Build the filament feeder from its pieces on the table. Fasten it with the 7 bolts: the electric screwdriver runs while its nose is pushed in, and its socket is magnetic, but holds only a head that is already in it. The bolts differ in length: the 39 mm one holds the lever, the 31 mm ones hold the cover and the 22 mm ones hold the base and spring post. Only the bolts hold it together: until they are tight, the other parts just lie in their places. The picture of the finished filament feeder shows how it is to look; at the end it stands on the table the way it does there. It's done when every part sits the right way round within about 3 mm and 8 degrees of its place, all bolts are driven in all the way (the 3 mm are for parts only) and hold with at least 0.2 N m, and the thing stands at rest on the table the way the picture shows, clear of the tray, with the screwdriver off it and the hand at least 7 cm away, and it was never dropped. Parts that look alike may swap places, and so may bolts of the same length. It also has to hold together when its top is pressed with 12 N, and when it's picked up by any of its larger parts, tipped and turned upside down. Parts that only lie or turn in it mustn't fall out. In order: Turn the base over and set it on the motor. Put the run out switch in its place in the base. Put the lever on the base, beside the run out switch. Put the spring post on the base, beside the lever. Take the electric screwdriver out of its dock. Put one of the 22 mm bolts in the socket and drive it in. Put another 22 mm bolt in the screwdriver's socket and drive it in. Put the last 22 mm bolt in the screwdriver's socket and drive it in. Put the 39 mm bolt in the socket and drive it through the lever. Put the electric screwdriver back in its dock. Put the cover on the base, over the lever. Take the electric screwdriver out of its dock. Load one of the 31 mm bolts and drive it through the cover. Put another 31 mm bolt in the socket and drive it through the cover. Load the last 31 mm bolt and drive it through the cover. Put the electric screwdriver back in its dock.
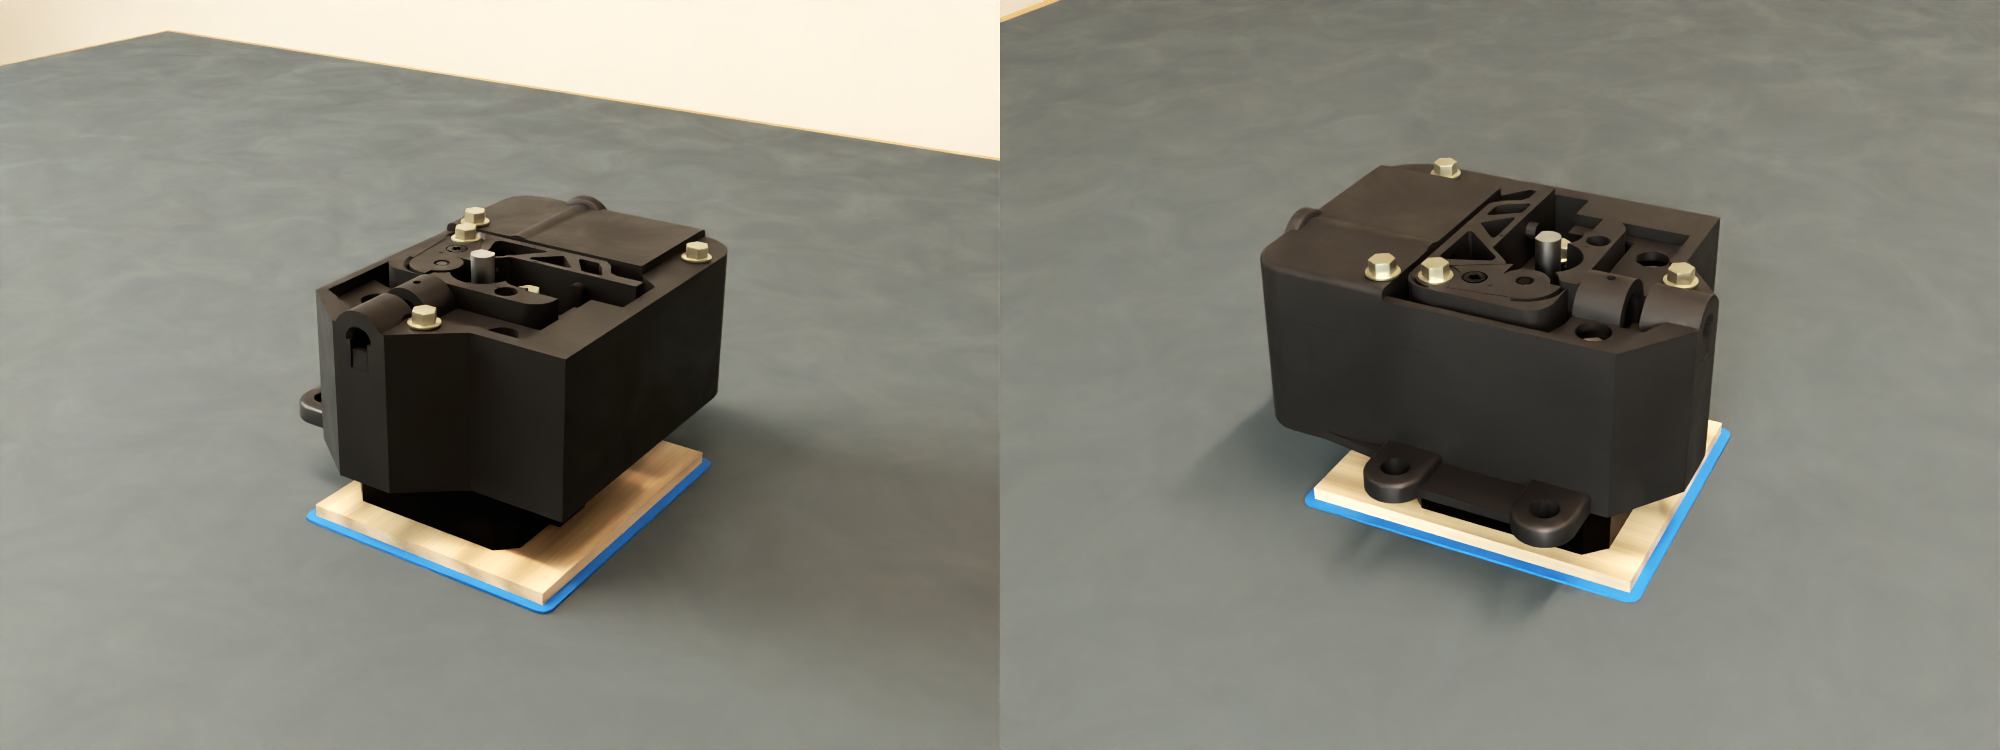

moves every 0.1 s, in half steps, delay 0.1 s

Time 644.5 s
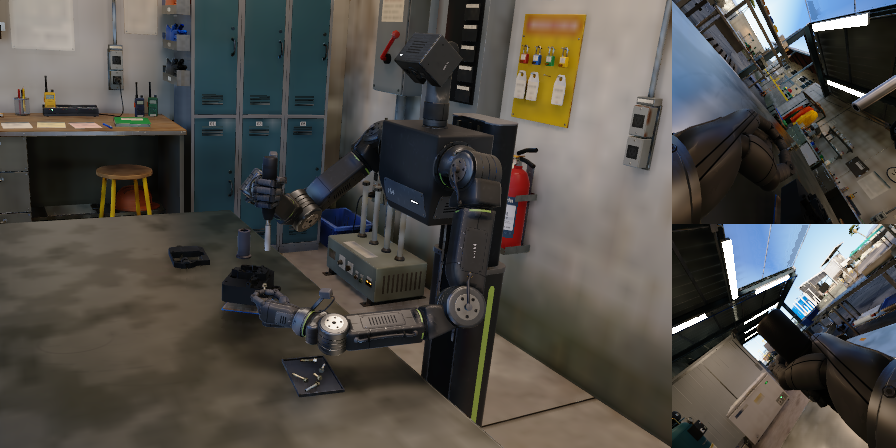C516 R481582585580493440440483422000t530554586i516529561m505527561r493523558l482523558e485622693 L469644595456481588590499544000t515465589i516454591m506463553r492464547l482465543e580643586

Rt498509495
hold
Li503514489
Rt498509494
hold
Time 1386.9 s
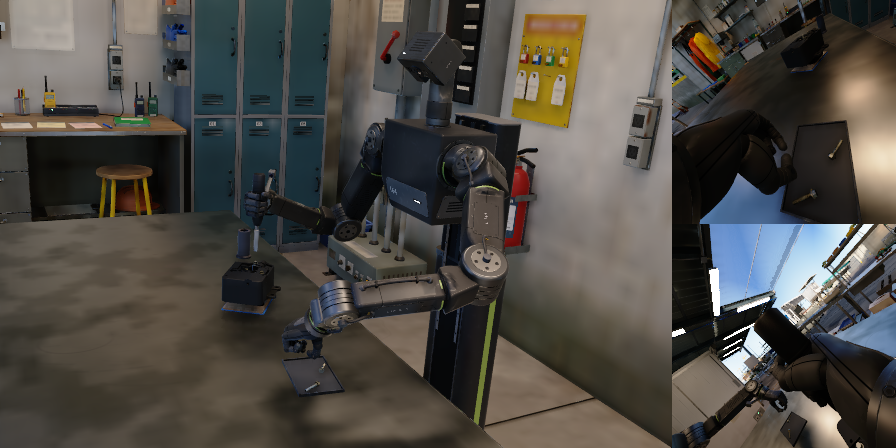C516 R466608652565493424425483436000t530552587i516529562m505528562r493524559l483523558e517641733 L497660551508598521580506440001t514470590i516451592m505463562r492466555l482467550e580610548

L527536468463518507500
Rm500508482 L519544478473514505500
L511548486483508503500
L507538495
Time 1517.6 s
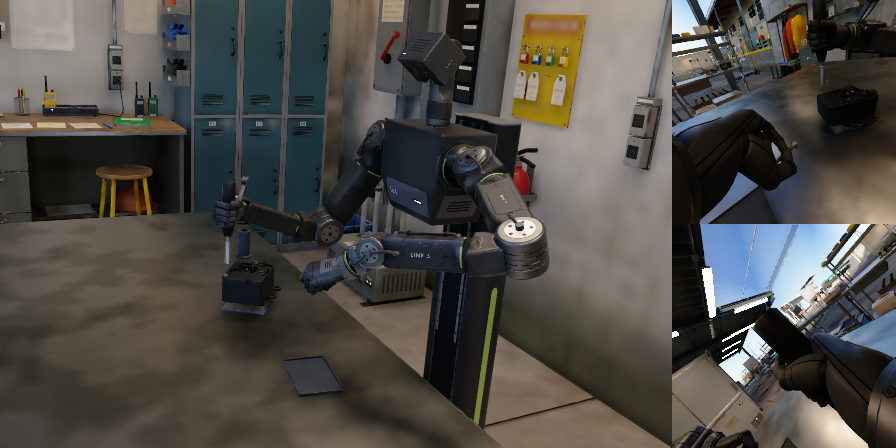C516 R451608626565492424424484437000t530554586i516529561m505527561r493524558l482523557e502638710 L498640591484585550599515507000t517466590i516456591m506462553r492464547l482465543e596592541

L466506506546490507500
L467508504545490509500
R507492495m500509485 L465510503545490509500
R518484482500496500500 L466510501547490509500
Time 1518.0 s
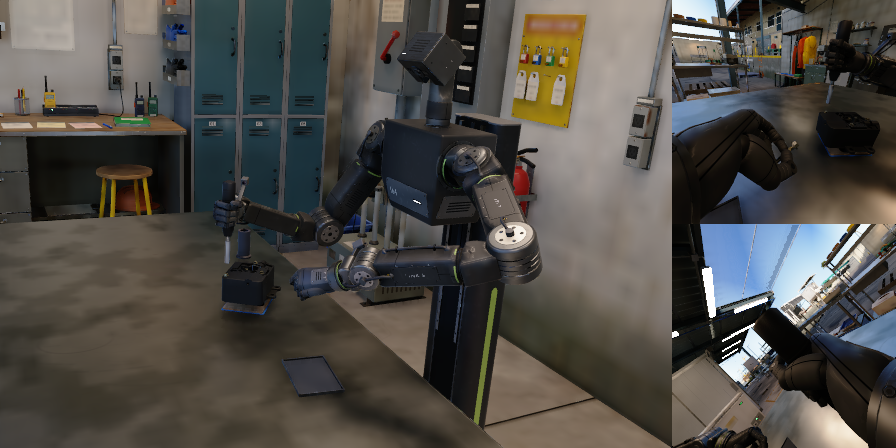C516 R451608626565492424424484437000t530554586i516529561m505527561r493524558l482523557e502638710 L492641592478570568598515515000t517466590i516456591m506462553r492464547l482465543e593595541

R532470462500494500500m499509485 L465510503547490508500
R544458441502492501500r498511484l499512480 L467508504547490508500t499487493
R555450429501490503500e480486477 L467508504547488508500
R563446422501488503500e475482474 L467508504547488508500
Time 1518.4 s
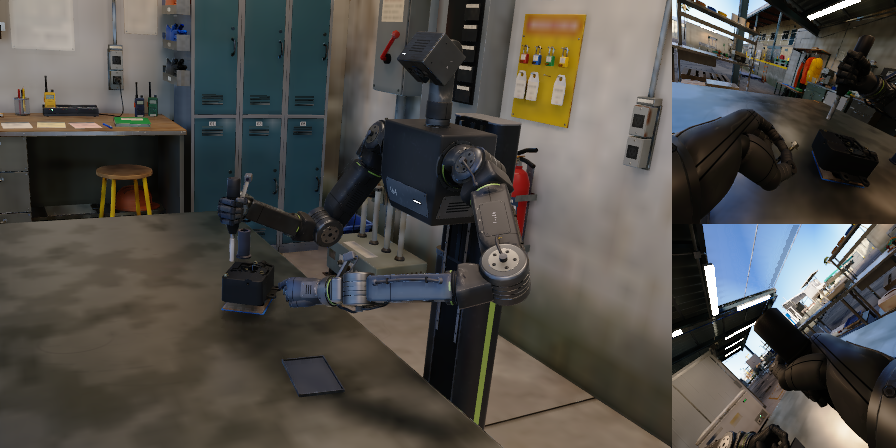C516 R456603619567492427426484434000t530554586i516529561m505527561r493524558l482523557e502638707 L485642593471546584596513526000t516466590i516456591m506462553r492464547l482465543e592608547

R566444419499488502500e469476476 L465508507547488509500
R567440417500488500500e462470473 L464508509547490509500
R566440414500488500500e452462475 L463508511547490509500
R564440415502488501500e452458466 L463508511547490508500e473578583
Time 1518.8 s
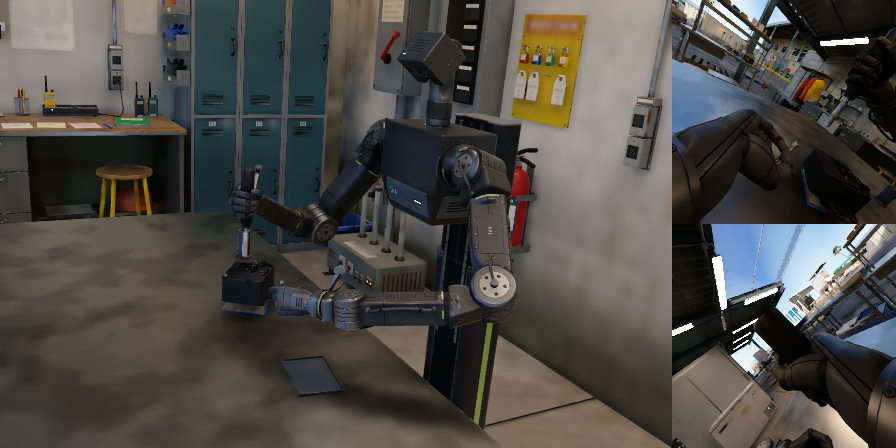C516 R467594605573492432432484429000t530554586i516529561m504527561r492524558l482523557e498635703 L479642594464520591593510534000t516466590i516455591m506462553r492464547l482465543e590623557

R563440417502488501500e451452463 L464508509546490507500
R561442421502488501500e450446462 L466510510546490507500e468566589
R554454431502490501500r499511485e457448466 L469510509541492507500
R542472447 L474508507533492505500e469542572
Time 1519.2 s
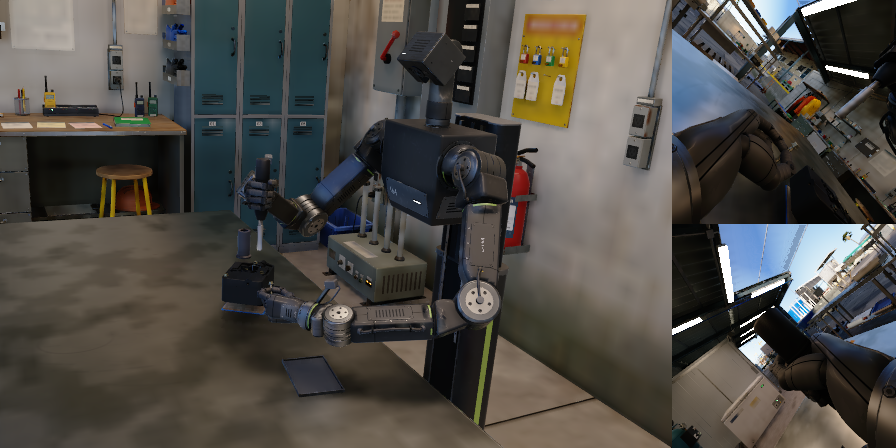C516 R477585591578492438437484424000t530554586i516529561m504527561r492524558l482523557e490627697 L472643595459494591591503541000t516466590i516455591m506462553r492464547l482465543e585635570

R527486467499496502500 L481504506522494504500
R515496483 L491502505513496502500
hold
R503498499502500501500
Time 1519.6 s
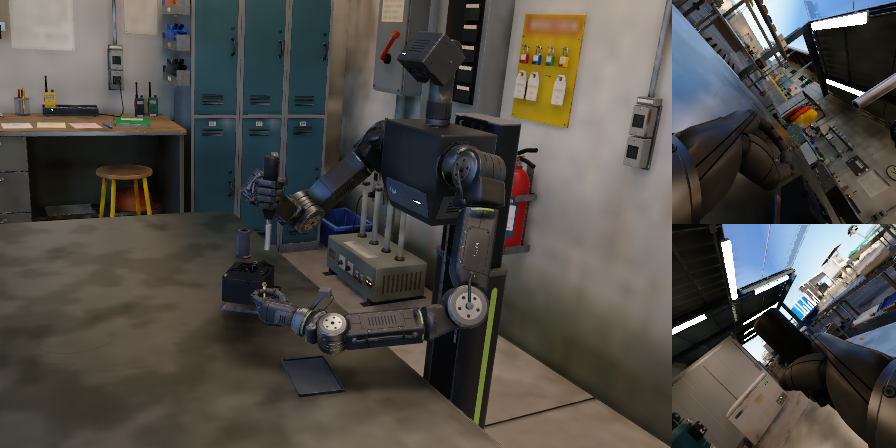C516 R482583585580492440439484422000t530554586i516529561m504527561r493524558l483523557e487623692 L469644595457481588590500544000t516466590i516455591m506462553r492464547l482465543e581640580

hold
hold
Rm500509486 Li504515487
hold
hold
Rl499511481
hold
hold
hold
Rr499511485
hold
hold
hold
Rl498511481
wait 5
Rl499512481
Ri501510483
Lt499487492
hold
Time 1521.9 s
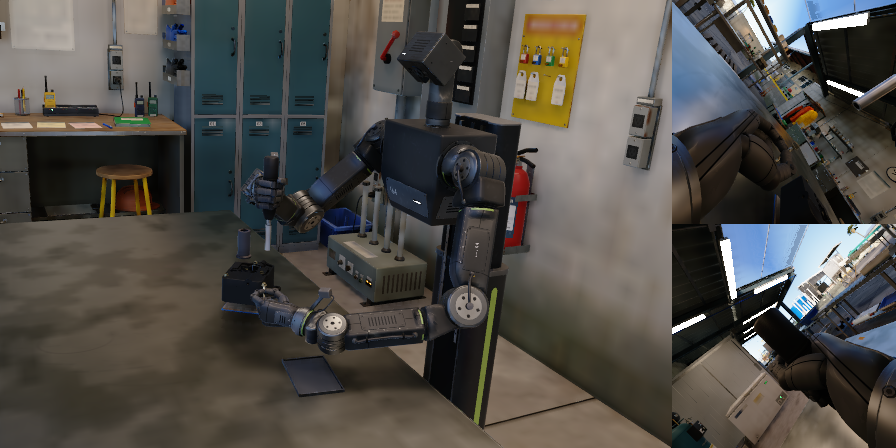C516 R482583585579493440439484422000t530554586i516529561m505527561r493524558l482523557e487623692 L469644595457481588590499544000t516466590i516456591m506462553r492464547l482465543e581641580

hold
hold
hold
hold
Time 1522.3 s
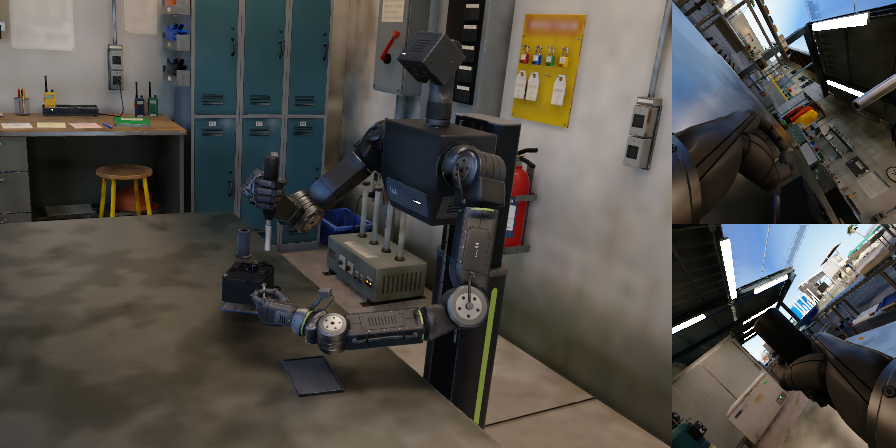C516 R482583585579493440439484422000t530554586i516529561m505527561r493524558l482523557e487623692 L469644595457481588590499544000t515466590i516455591m506462553r492464547l482465543e581641580

Ri502509483
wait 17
Rl499511480
hold
hold
hold
hold
hold
hold
hold
hold
Rm501509486
hold
hold
hold
hold
Rm500509486
hold
hold
Rm499509486
hold
hold
hold
hold
hold
hold
hold
hold
hold
hold
hold
hold
hold
Rm500509485
hold
Rl499512481
hold
hold
hold
hold
hold
hold
hold
hold
hold
hold
hold
hold
hold
Rm501509486
hold
Rt499509494
hold
Rm500509486
hold
hold
Rl498511481
Rm499509486
Rt498509495
hold
hold
Rt497509494
L501496503499496502500
L502494501497490501500
R500508504499502502500l499512481 L502490501495482502500
R497528505499506502500 L504484502492474503500
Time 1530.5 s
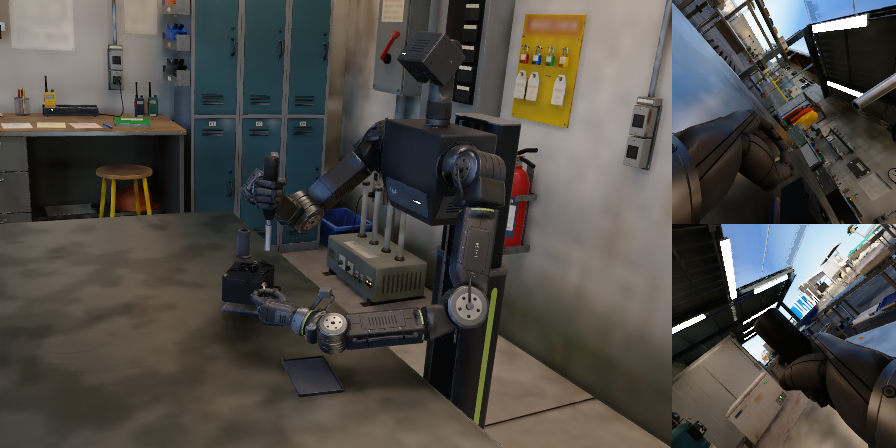C516 R482583585579493440439484422000t531554586i516529561m504527561r493524558l482523557e487623692 L469644595455481587589500546000t515466590i516455591m506462553r492464547l482465543e581641580

R495548506499510502500 L503484504492472503500
R493564505502512501500 L503484504492472503500
R493558505502510501500 L502488501492478503500
R496544503m500509486 L502492501495486502500
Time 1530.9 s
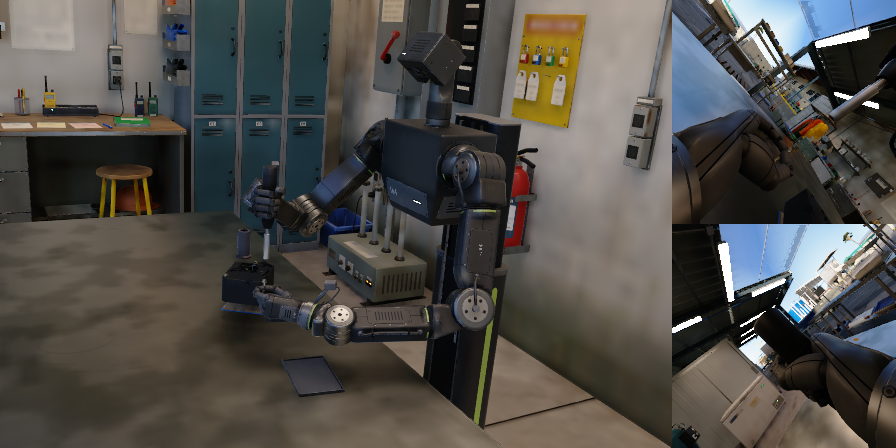C516 R480590585577492436436484425000t531554586i516529561m504527561r493524558l482523557e490627694 L469642595443485581581503558000t514466590i516455591m506462553r492464547l482465543e586643584

R499526502 L502492501
L502492501
R502506501
hold
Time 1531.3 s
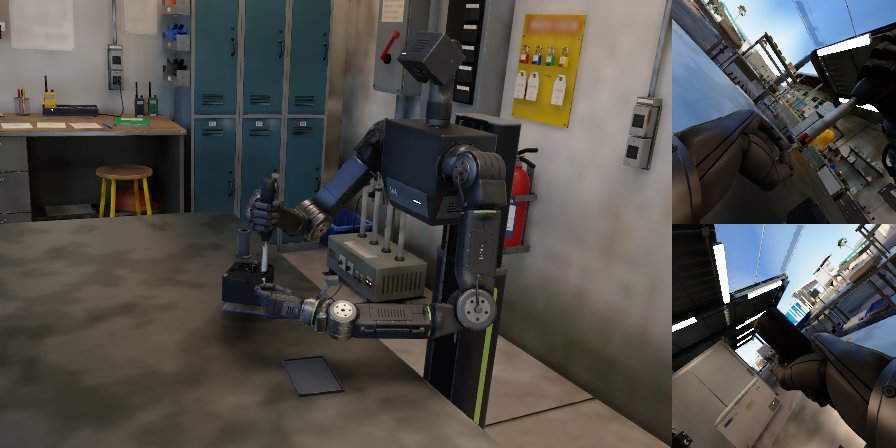C516 R480596585575493434434484427000t531554586i516529561m505527561r493524558l482523557e493630695 L469640595438486577577505563000t514466590i516455591m506462553r492464547l482465543e587644586

hold
hold
Lt501487493
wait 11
Ri501510482
hold
Rm501509486
hold
hold
hold
Rm500509486
hold
hold
hold
hold
hold
Rm499509486
hold
hold
hold
Ri502509483
hold
hold
hold
hold
Rm500509486
hold
hold
hold
hold
hold
hold
hold
hold
hold
hold
Lt502487493
hold
Rm501509486
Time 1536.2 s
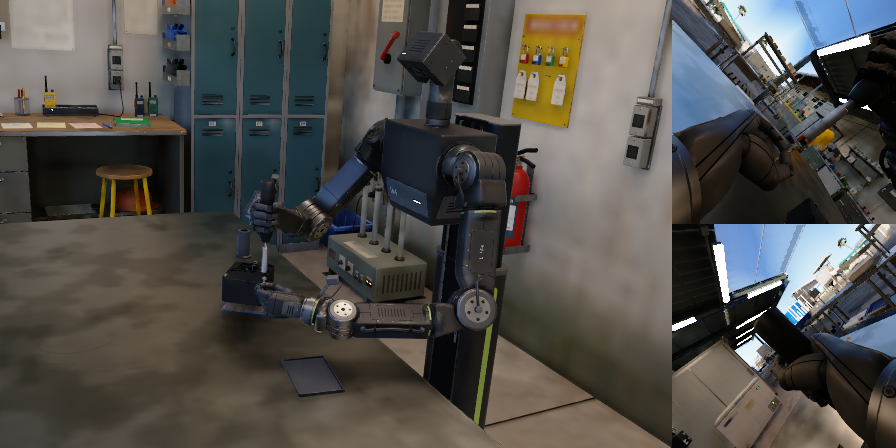C516 R480596585575493434434484427000t530554586i516529561m504527561r493524558l482523557e493630694 L469640595438486577577505563000t514466590i516455591m506462553r492464547l482465543e587644586

hold
Li504515488
hold
Rm500509486
Lt502487492
hold
hold
hold
Rm499509486
hold
hold
hold
hold
hold
hold
hold
hold
hold
Rm500509486
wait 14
Rm501509486
hold
hold
Ri502509482
hold
Rm500509486
hold
hold
Rm499509486
hold
hold
hold
hold
hold
L501498503503498499500
L501496503505494498500
L501496503506492496500
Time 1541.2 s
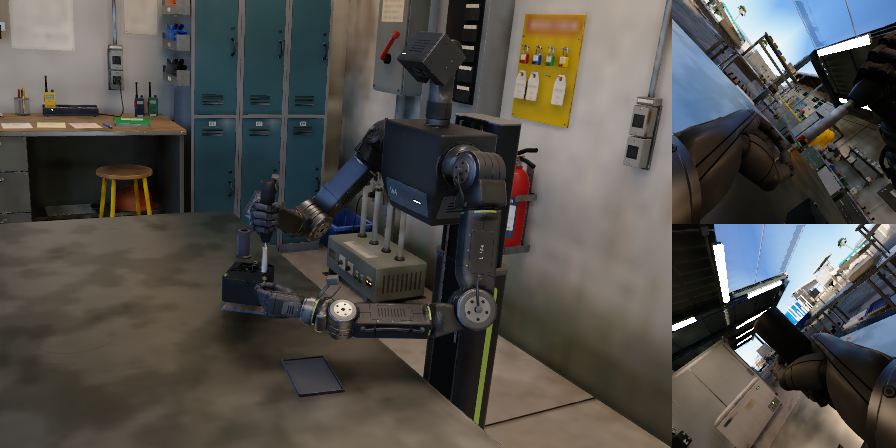C516 R480596585575493434434484427000t530554586i516529561m504527561r493524558l482523557e493630694 L469640595438486577577505563000t515466590i516456591m506462553r492464547l482465543e587644586

L501492503
L501490503
Rm500509486 L501486503
L501486503
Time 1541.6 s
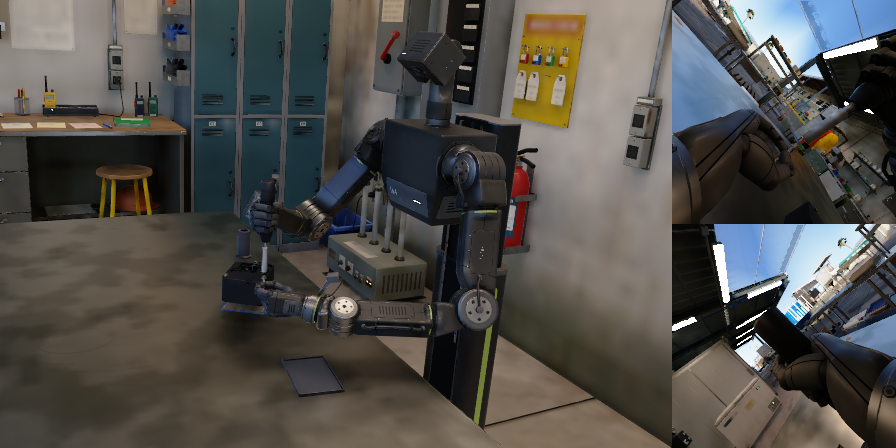C516 R480596585575493434434484427000t530554586i516529561m504527561r493524558l482523557e493630694 L469639595435485574575502566000t515466590i516456591m506462553r492464547l482465543e588644586

L501488503
L502490501
L504492502
L504492502
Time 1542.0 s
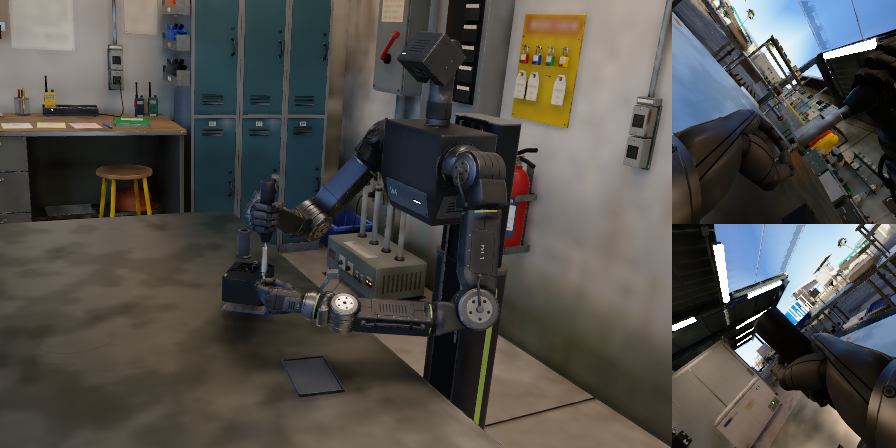C516 R480596585575493434434484427000t530554586i516529561m505527561r493524558l482523557e493630694 L468637595435485574575502566000t515466590i516456591m506462553r492464547l482465543e588643585

hold
hold
L501496503
L501496503503496499500
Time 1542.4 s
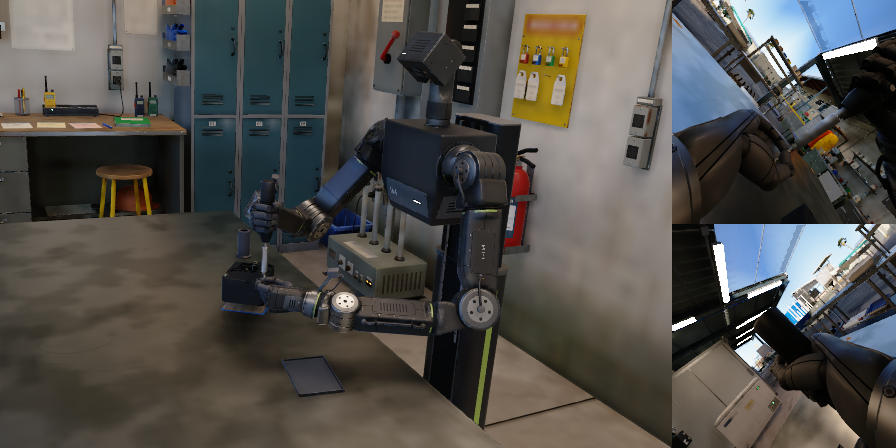C516 R480596585575493434434484427000t530554586i516529561m505527561r493524558l482523557e493630694 L469637595435485574575502566000t515466590i516456591m506462553r492464547l482465543e588643584

L503496504506484496500
L504496502506482496500
L502496501500496500500
L500496500494518504500
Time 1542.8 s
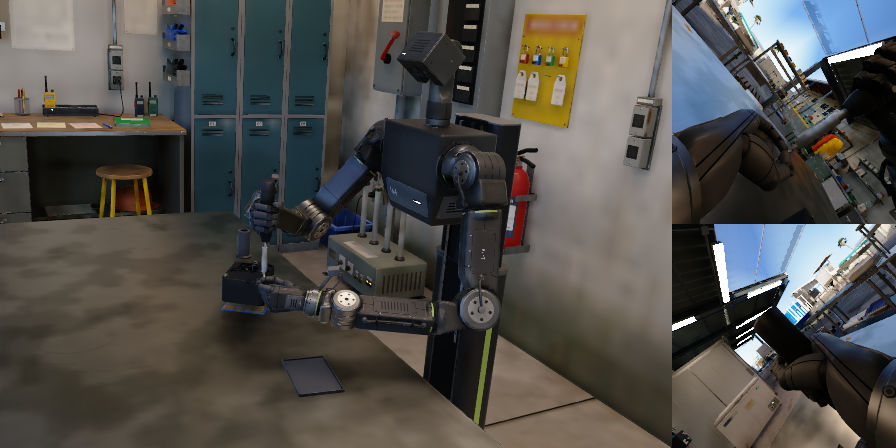C516 R480596585575493434434484426000t530554586i516529561m505527561r493524558l482523557e493630694 L469637595431484571572499569000t514466590i516455591m506462553r492464547l482465543e590644586

Ri501510483 L498498499489532508500
L498500499492528507500
L502500501499506502500
L505496504504488497500
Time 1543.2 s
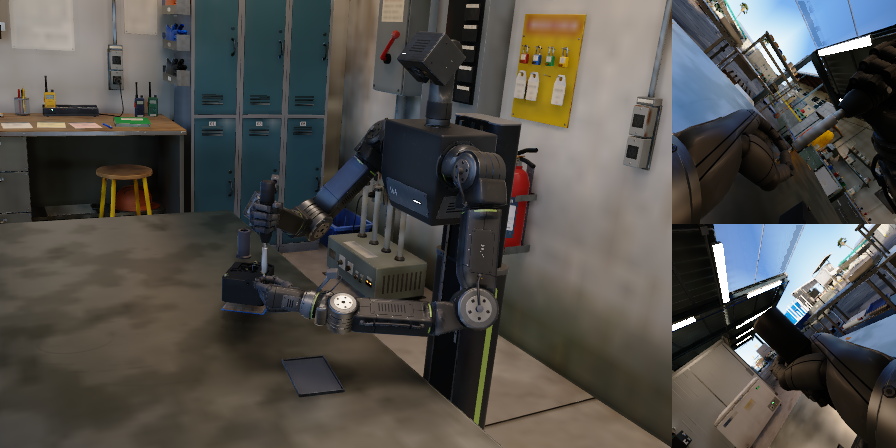C516 R479597585575493434434484427000t530554586i516529561m505527561r493524558l482523557e493630694 L468636595440485578579504561000t515466590i516456591m506462553r492464547l482465543e587643583

L505496504504484495500
L503496504
Rm501509486
hold
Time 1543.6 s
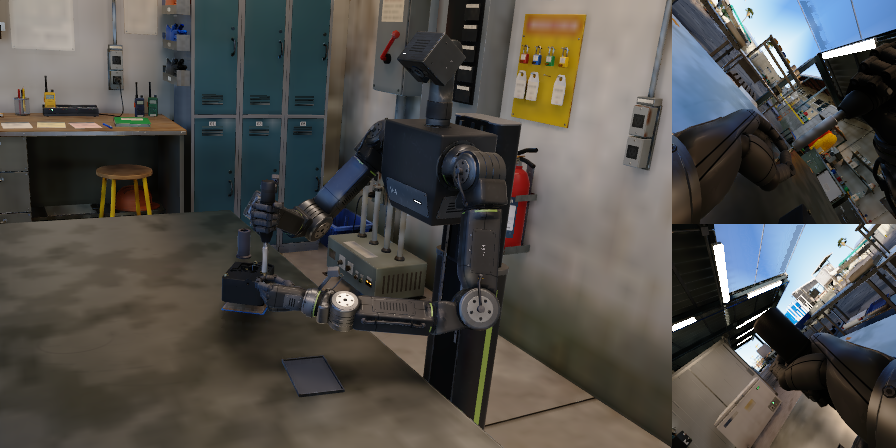C516 R480596585575493434434484427000t530554586i516529561m505527561r493524558l482523557e493630694 L469636595435484575575502566000t515466590i516456591m506462553r492464547l482465543e588643584

hold
hold
hold
Rm500509486
Ri502509483
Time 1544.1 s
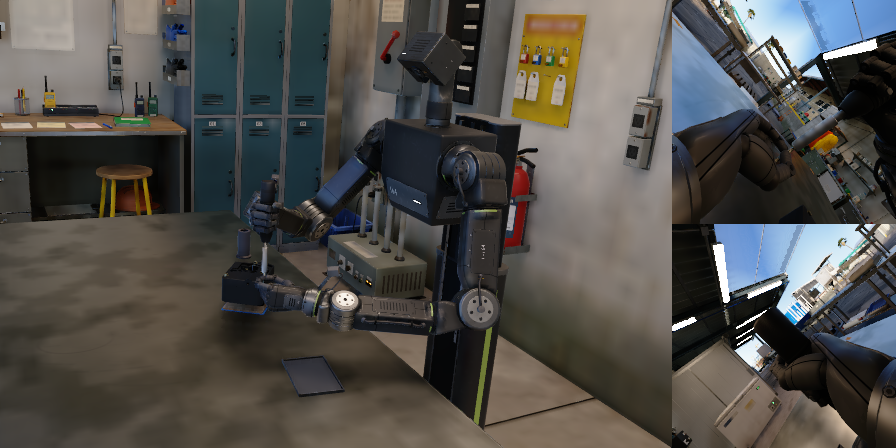C516 R480596585575493434434484427000t530554586i516529561m505527561r493524558l482523557e493630694 L469636595435484574575501566000t515466590i516456591m506462553r492464547l482465543e588643584

hold
hold
hold
Rm499509486
hold
hold
hold
hold
Lt502487492
Rl498511480
hold
hold
hold
Rm500509486
Rl499512481
hold
hold
hold
hold
hold
hold
Rm501509486r499511484
hold
hold
hold
Rl499512480
Rm500509486
hold
hold
hold
Rm499509486
Ri502509482
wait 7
Rm500509486r498511485
hold
hold
hold
Rl499512481
Rr499511485
hold
hold
hold
hold
Lt501492496i502509493
Rm501509486 Lt500499499i500502499
Rl498511481 Lt500501500i500499500
Lt500502500i500498500
Rr499511485 Lt500502500i500498500
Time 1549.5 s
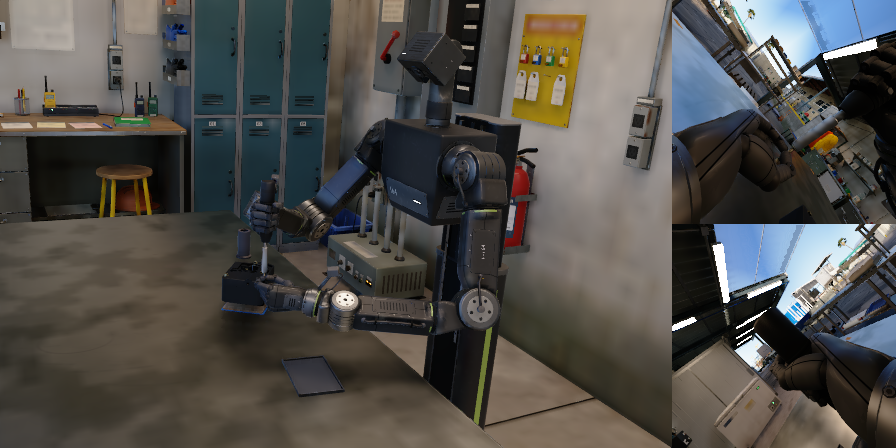C516 R480596585575493434434484427000t530554586i516529561m505527561r493524558l482523557e493630694 L469636595435484574575501566000t515467590i516455591m506462553r492464547l482465543e588643584

Lt500503500i500497500
Rm500509486 Lt500507500i499492500m500501503r500501502l500500501
L502498501t500507500m500500505r500501503l500501503
Rl499512481 Lm500500505r500502506l501502504
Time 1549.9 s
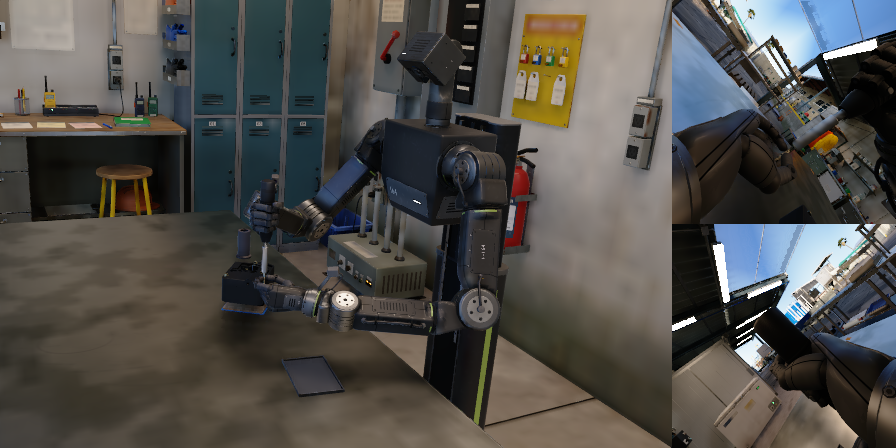C516 R480596585575493434434484427000t530554586i516529561m505527561r493524558l482523557e493630694 L469636595435484574575501566001t515471590i516451591m506463554r492464547l482465543e588643584

Lm500500505r500500504l500501504
Rm499509486 Lm500501504r500500502
Li500499500m500501503r500500502l500500502
R497496510 Lm500500502
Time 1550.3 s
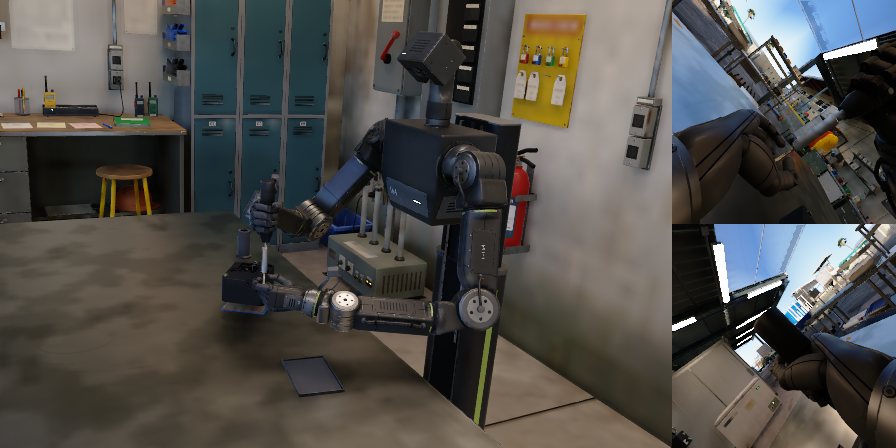C516 R480596585575493434434484427000t530554586i516529561m505527561r493524558l482523557e493630694 L469636595435484574575501566009t515476590i515446591m506463560r492466552l482467548e588643584

R488494525e493498519 Ll500500501
R481496548500502500500 Lr500500502l500500501
R480502582500506500500 Ll500500501
R486508607499510502500i501510483e510518598 L501498503500504500500
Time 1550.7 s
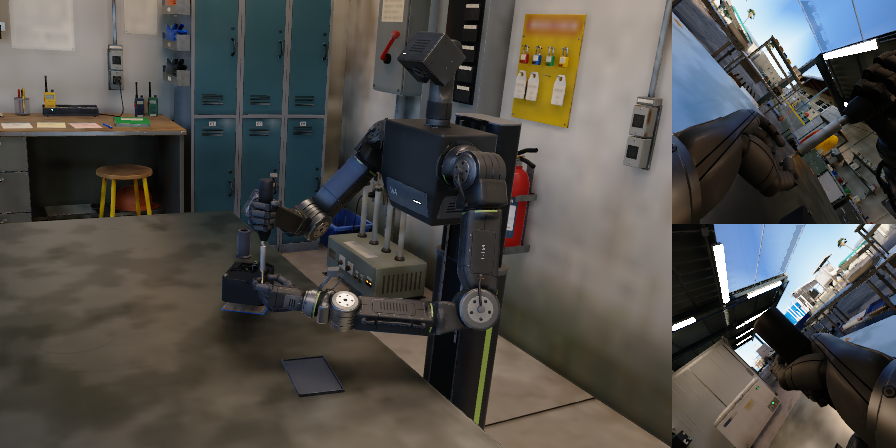C516 R478596588575493434434484427000t530554586i516529561m504527561r493524558l482523557e492630697 L469636595435484574575501566009t515476590i515445591m506463562r492466554l482467549e588643584

R490514624499512502500 L501498503500510500500
R491518632499512502500 L499496502500520500500
R489518632500510500500t497509495 L498498499500530500500e473476456
R490520626500510500500m500509486 L499498497500536500500
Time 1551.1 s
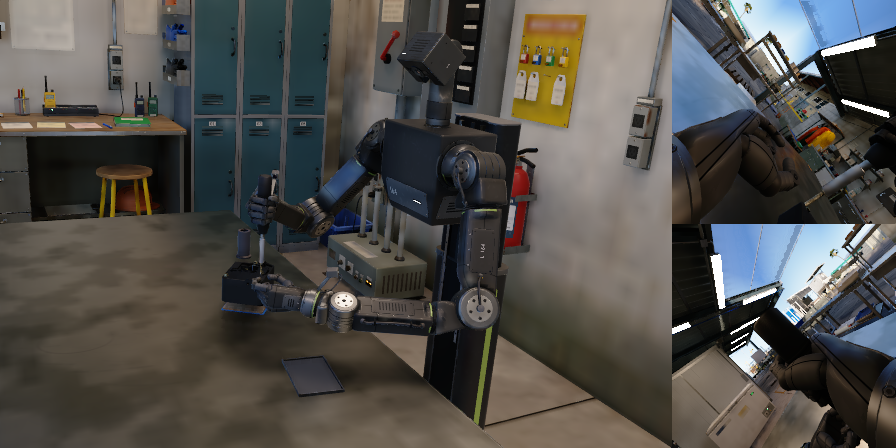C516 R475598607570493429429484432000t530554586i516529561m504527561r493524558l482523557e495633715 L468636595439484577578501562009t515476590i515445591m506463562r492466555l482467550e587642582

R492524612499508502500 L500498496500532500500
R495528587499506502500 L501498498500524500500
R499528553 L501498498497514501500
R502524523
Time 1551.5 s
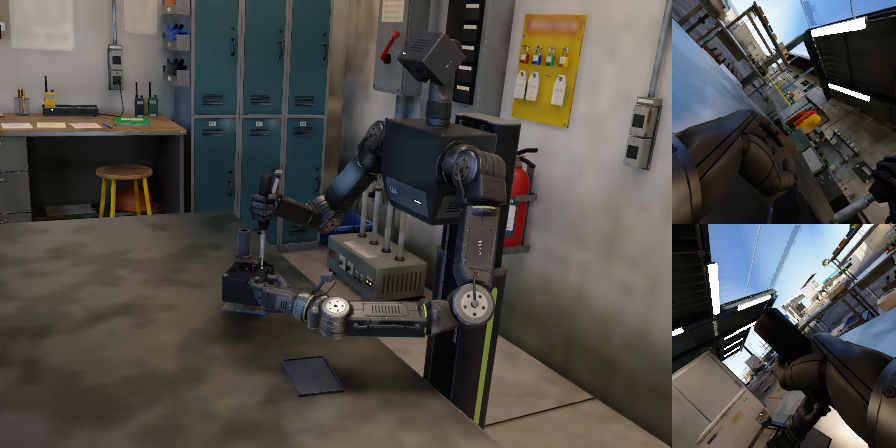C516 R473603626565493425425484436000t530554587i516529561m504527561r493524558l482523557e503635731 L468636595454484587588501547009t515476590i515445591m506463562r492466555l482467550e583638576

R502518505i502509483
R502510501500500500500t498509494 L502498501
hold
Rm501509486
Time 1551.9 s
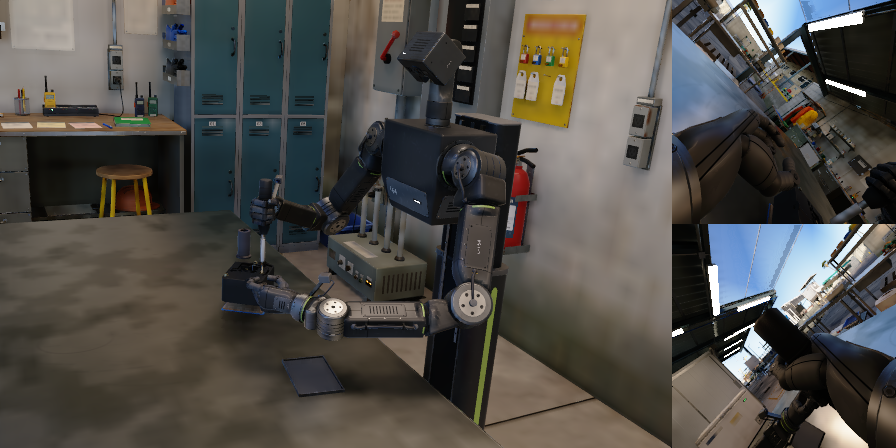C516 R473606629565492424424484437000t530554587i516529561m504527561r493524558l482523557e507636733 L468636595456485589589502545009t515476590i515445591m506463562r492466555l482467550e582638575

hold
Rt498509494
hold
Rm500509486
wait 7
Ri502509483m499509486
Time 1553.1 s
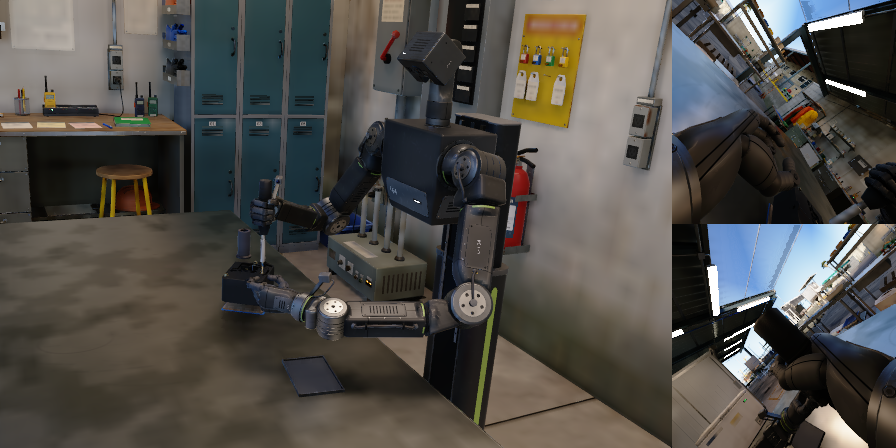C516 R473606629565492424424484437000t530554586i516529561m505527561r493524558l482523557e507636733 L468636595456485589589502545009t515476590i515445591m506463562r492466555l482467550e582638575

Rt499509494
hold
hold
hold
hold
Rm500509486
hold
hold
hold
hold
hold
hold
Rt497509494
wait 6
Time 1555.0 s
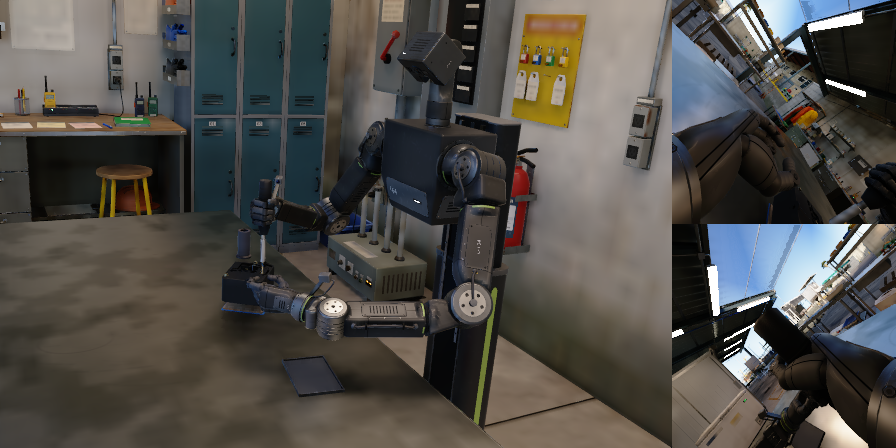C516 R473606629565492424424484437000t530554586i516529561m504527561r493524558l482523557e507636733 L468636595456485589589502545009t515476590i515445591m506463562r492466555l482467550e582638575

Rm501509486
hold
hold
Rm500509486
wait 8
Rm499509486
hold
hold
hold
hold
Rm500509486
hold
hold
hold
hold
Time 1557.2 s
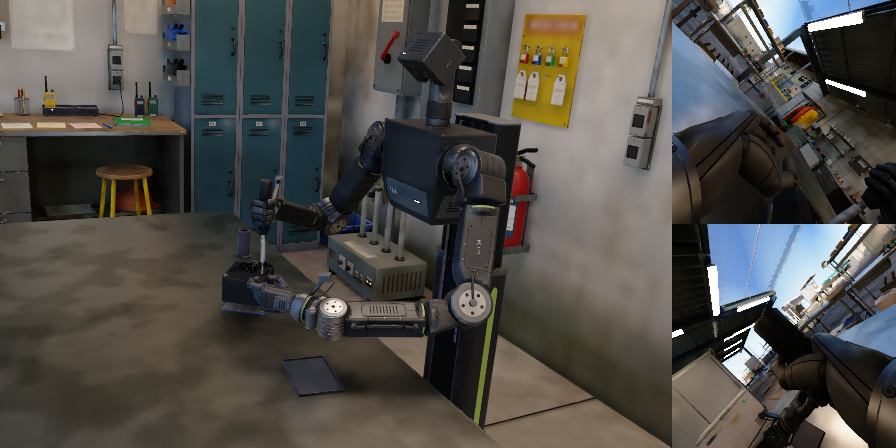C516 R473606629565492424424484437000t530554586i516529561m504527561r493524558l482523557e507636733 L468636595456485589589502545009t515476590i515445591m506463562r492466555l482467550e582638575

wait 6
Rt498509495i501509483
hold
hold
hold
hold
Rm501509486
hold
hold
Rm500509486
hold
hold
Rt498509493
hold
hold
hold
Ri502509483
hold
Rt498508495
hold
Rm499509486l498511482
hold
R503500499
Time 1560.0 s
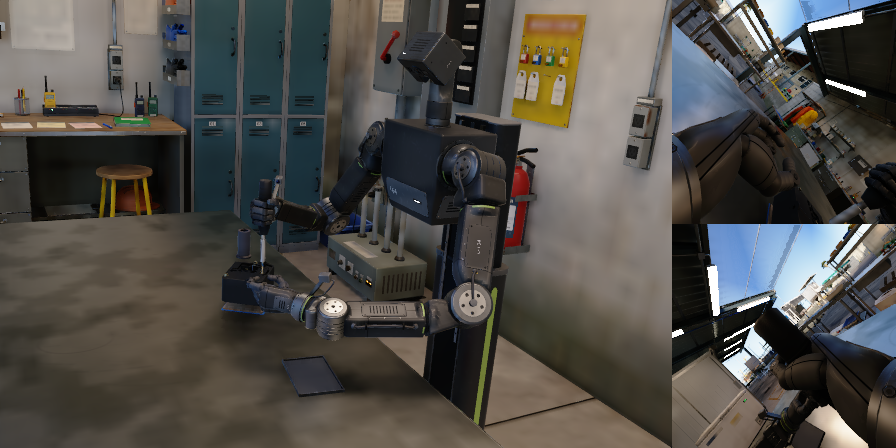C516 R473606629565492424424484437000t531554585i516529561m504527561r493524558l482523557e507636733 L468636595456485589589502545009t515476590i515445591m506463562r492466555l482467550e582638575

R504502500
R504504502m500509486l499511481
R504504502502500501500
R502504501
R502504501
